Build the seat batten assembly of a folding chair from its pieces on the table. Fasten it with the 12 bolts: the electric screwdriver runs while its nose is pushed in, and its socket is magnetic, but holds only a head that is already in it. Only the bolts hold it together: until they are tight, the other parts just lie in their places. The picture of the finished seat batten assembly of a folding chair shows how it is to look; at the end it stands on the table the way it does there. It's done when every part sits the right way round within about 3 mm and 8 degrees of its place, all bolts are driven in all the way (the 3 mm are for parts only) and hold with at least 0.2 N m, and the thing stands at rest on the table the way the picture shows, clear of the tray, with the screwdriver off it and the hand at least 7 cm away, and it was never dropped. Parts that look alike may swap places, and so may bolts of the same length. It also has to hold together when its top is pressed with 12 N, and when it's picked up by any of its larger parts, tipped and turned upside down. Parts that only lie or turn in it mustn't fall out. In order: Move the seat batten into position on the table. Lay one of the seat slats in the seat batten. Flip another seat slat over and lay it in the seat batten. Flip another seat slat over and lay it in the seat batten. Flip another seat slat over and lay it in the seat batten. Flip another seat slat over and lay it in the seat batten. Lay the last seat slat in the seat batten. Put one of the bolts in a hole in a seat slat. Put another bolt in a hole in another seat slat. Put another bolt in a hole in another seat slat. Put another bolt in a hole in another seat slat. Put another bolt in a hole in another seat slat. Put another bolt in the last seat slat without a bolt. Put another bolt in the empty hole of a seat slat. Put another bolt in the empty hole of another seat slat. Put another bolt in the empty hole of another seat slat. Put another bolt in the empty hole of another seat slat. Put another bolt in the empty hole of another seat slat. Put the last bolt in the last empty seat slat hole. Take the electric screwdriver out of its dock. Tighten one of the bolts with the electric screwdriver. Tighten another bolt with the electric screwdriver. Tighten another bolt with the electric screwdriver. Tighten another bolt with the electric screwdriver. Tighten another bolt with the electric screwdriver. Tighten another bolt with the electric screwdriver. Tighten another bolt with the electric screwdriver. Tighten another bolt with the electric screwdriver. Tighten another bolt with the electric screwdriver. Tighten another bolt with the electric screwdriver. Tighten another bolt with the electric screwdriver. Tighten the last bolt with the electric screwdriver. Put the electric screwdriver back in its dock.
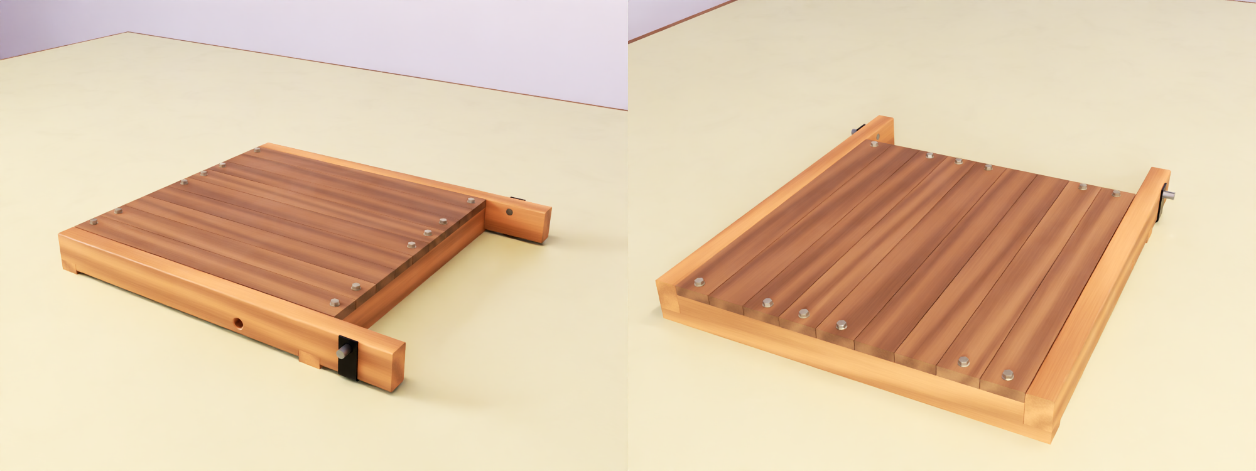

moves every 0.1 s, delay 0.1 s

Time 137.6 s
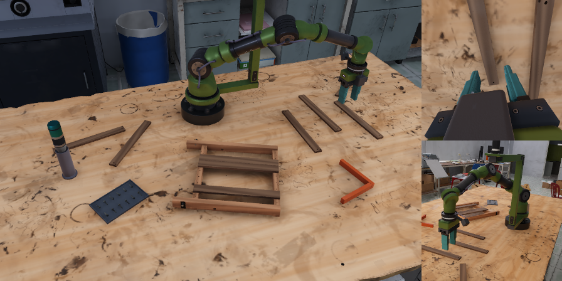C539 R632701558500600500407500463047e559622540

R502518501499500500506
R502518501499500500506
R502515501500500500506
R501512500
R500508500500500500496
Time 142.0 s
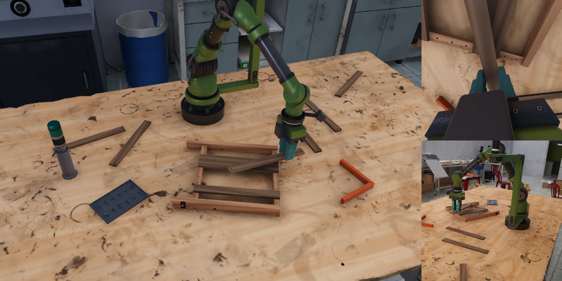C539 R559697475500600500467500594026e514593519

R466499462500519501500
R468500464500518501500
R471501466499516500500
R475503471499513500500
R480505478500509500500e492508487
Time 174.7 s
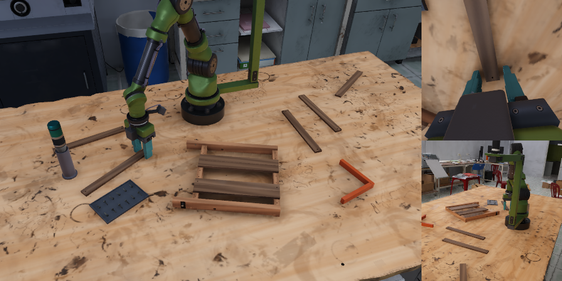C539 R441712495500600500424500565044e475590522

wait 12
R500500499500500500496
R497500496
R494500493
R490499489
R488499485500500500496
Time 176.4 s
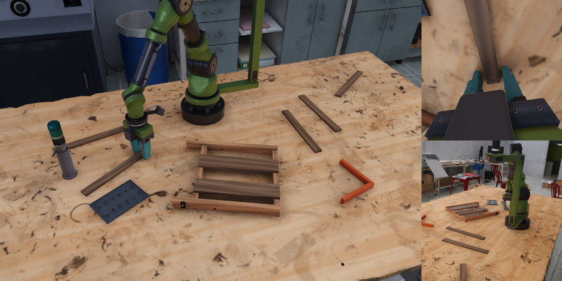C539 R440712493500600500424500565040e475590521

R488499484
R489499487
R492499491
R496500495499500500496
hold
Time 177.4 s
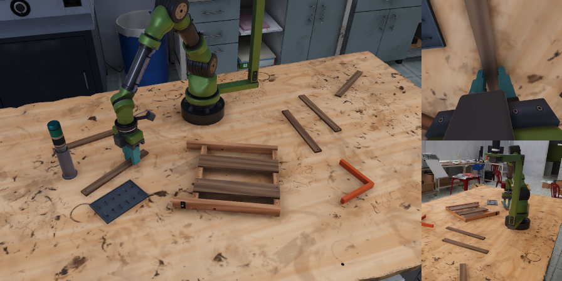C539 R434711486500600500424500565027e472594517

hold
R500500500500500500496
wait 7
R500497500
R500492500
R504485499500501500500
R513477496500503500500
R524476493500506500500
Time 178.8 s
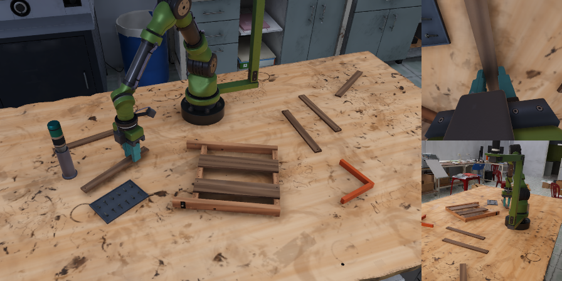C539 R435708485500600500424500565026e474592519

R536483489500509500500
R544490487500512500500
R548494486500513500500
R548496486500513499500
R548498487500513499500
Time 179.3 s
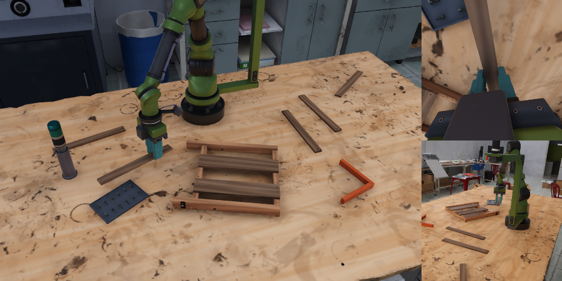C539 R457699479499600500439500579026e486587525

R548498487500514500500
R549498487500514500500
R548498487500514499500
R547498487500515499500
R547498486500515500500
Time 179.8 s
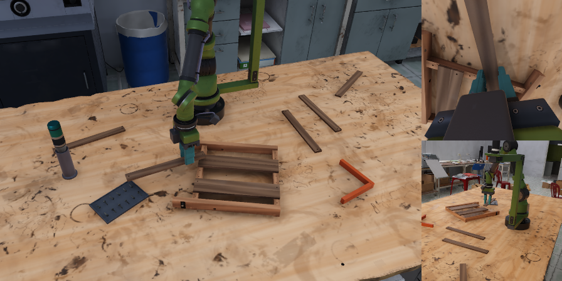C539 R483698471500600500462500592026e496586525

R548499487500514500500
R549499487499514499500
R548498486499514499500
R548498486500514500500
R548499486500513500500
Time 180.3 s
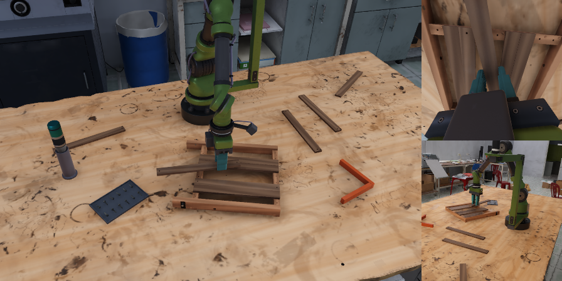C539 R509697464500600500488500599026e506589523

R546500487500512500500
R543500487500511499500
R538501489500509499500
R530503491500507500500
R520506494499505500500
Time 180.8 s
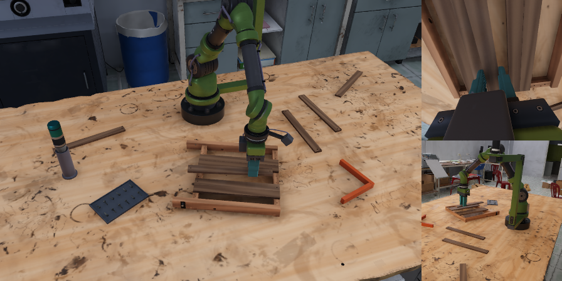C539 R532698457500600501508499600026e518594518

R510507497
R504506499
R501503499500500500500
hold
hold
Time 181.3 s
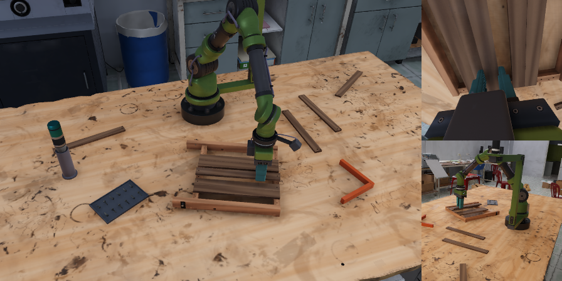C539 R536700455500600500511500599026e521597517

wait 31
R500501501502500500500
R500503501505500500500
R500504501507500499500
R500504501506501499500
R500504500505501500500
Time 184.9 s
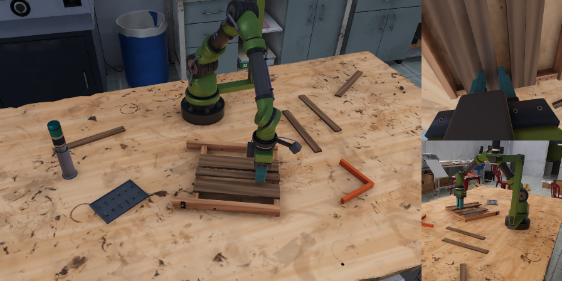C539 R536701456501600506511494599026e521599514

R500504500503500500500
R500504500502500500500
hold
R500501499
R500500498
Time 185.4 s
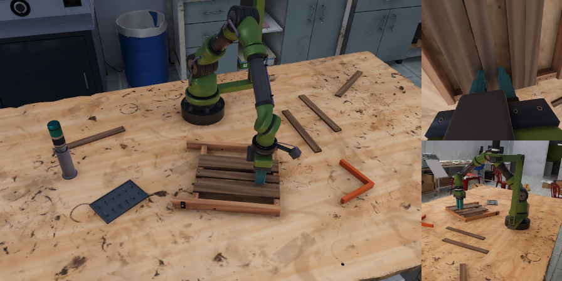C539 R536703456501599512512488599026e522601511

R500500498498500500500
R500501500494500500500
R500502501492500501500
R500501501493500501500
R500501500495500501500
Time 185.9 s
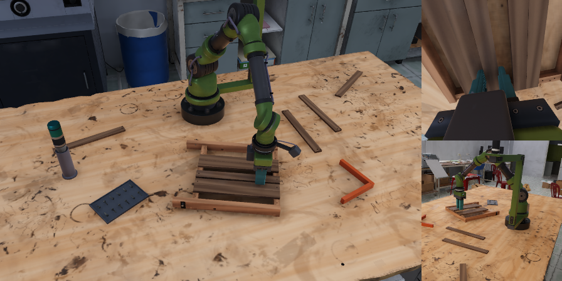C539 R536704455501600506512494599026e522600513

R500501500
R500501500499500500500
hold
hold
hold
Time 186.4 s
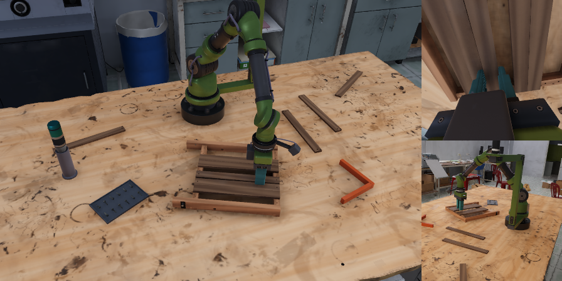C539 R536704455500600500512500599026e522599515

hold
hold
R500500500500500500515
R500500500500500500507
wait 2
R500499500500500500496
hold
R500500500
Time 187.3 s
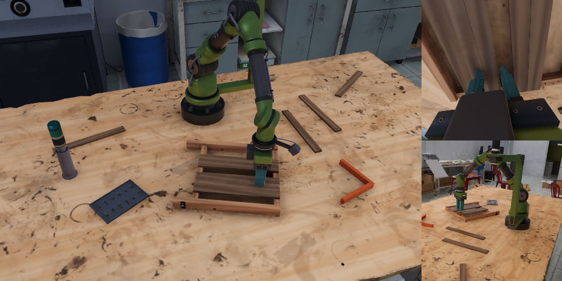C539 R536704455500600500512500599033e522599515

hold
R500500500500500500497
hold
R500500500
hold
hold
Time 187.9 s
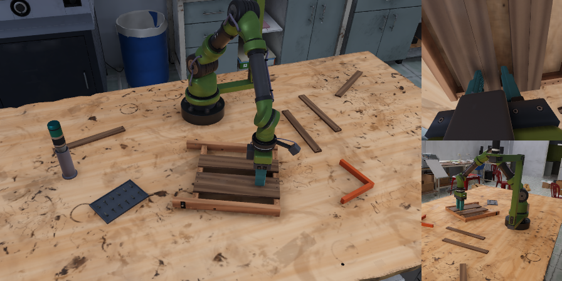C539 R536704455500600500512500599034e522599515

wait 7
Re506502503
hold
hold
hold
hold
hold
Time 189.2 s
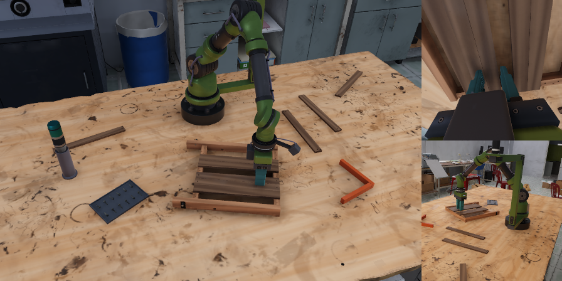C539 R536704455500600500512500599033e524599516

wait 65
R500497501
R500491501
R506486504500495500500
R515485511500486500500
R523487517500478500515
R526492519500473501500
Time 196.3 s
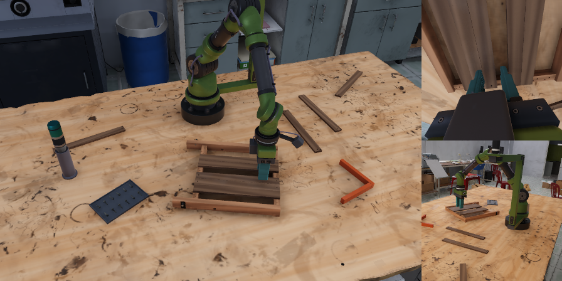C539 R538700457500600499506501600033e523596519

R527495519500472501500
R527497520500472500500
R526498519501471500500
R525499518501471500500
R525499518500472500500
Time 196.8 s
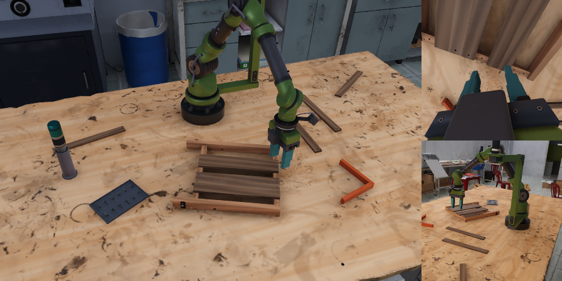C539 R553696468499600500452500588048e524594524

R525499519500472500500
R525499519500472500500
R524499518500472500500
R525499518500471500500
R525499518500471500500
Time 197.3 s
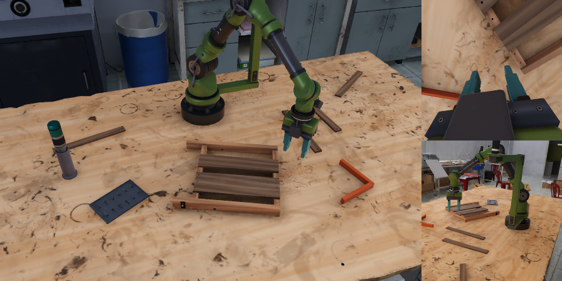C539 R567695478499600499414500550048e525594527

R525499518500472500500
R526500519501472500500
R527502519501472500500
R527503519500474500500
R524506517500477500500
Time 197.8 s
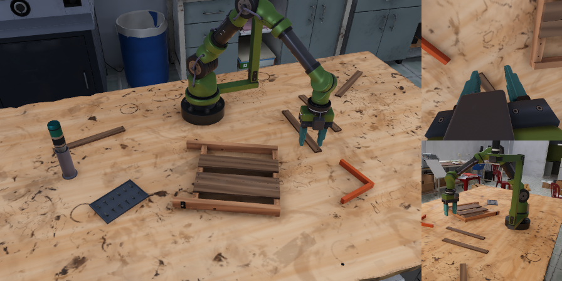C539 R581695488499600500400499498048e529596527

R518509513500482500500
R511510508500488500500
R505510504
R501508501500499499500
hold
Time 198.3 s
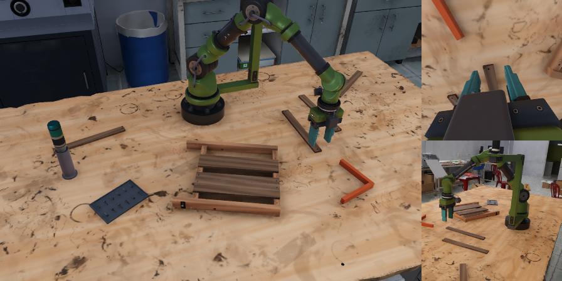C539 R590700494499600499405499470048e534599527

R500500500
hold
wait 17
R500500500500500500497
R501503500500500500496
R502507501500500500509
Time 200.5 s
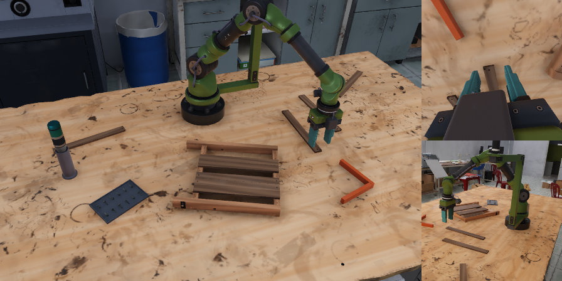C539 R590701494500600499405500470048e534599526

R503514501
R504519502500500500497
R504519502501500500497
R503515501501500500497
R501511500
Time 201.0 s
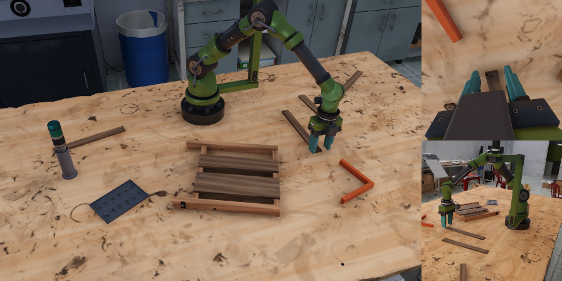C539 R592709494500600500405500470047e538603525

R500508500500500500497
R500504500
hold
R500500500
R500500500500500500497
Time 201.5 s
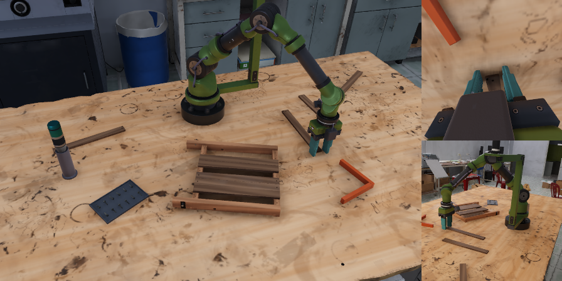C539 R592712494500600500405500470040e539605523

hold
R500500500500500500497
hold
R500500500500500500497
hold
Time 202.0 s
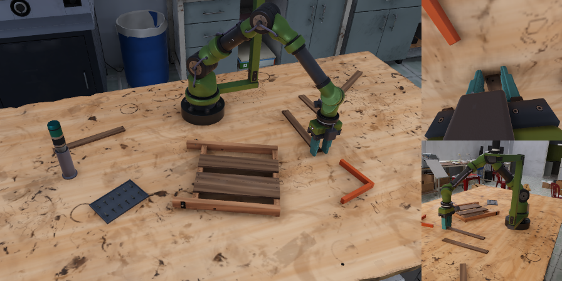C539 R592712494500600500405500470034e539605523

R500500500500500500497
hold
R500500500500500500497
hold
hold
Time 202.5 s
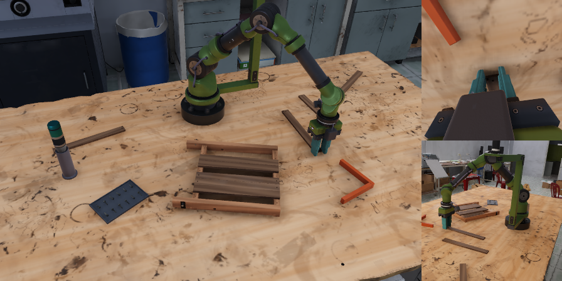C539 R592712494500600500405500470027e539605523

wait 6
R500497500
R500493501499500500500
R500488501
R500483501501501500500
R500477501503501501500
R500469502505500502500
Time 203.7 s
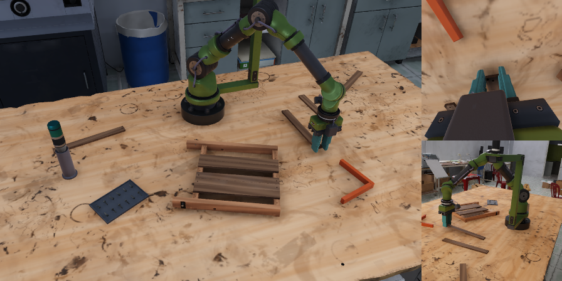C539 R592707495500600500404500471027e538603525

R499463504507500502500
R498460505509500502500
R498460506510500503500
R498459507510500504500
R497459510511500504500
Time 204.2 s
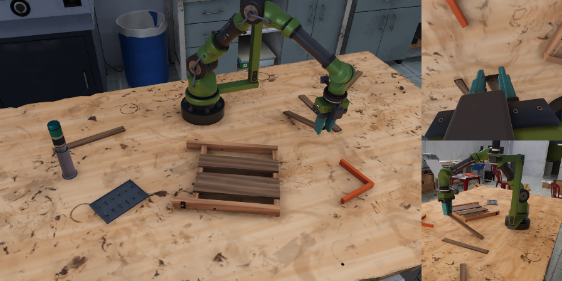C539 R591687497496599514404500471027e532599525

R496459512511500504500
R495461513512500504500
R495464515512500504500
R495470515511500504500
R496475514509500503500
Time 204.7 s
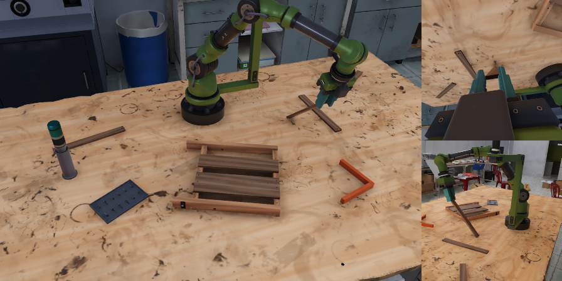C539 R589667502490594532404500471027e530597525

R497483510507500502500
R498489506505500502500
R499495503
hold
R500499501
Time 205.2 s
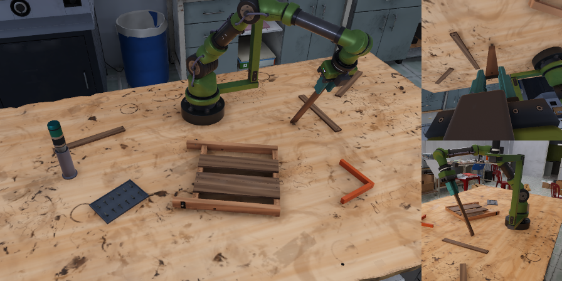C539 R588657508486589544404499471027e530598524

hold
R500500500
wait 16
R500499500500500500497
R500495501498500499500
R500490502494500498500
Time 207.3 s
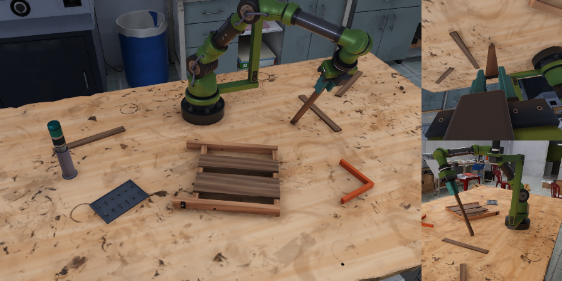C539 R588657508486589544404499471027e530598524

R501484503489500496500
R504483504486500495500
R508487505484500494500
R510492506482500494500
R511494507482500495500
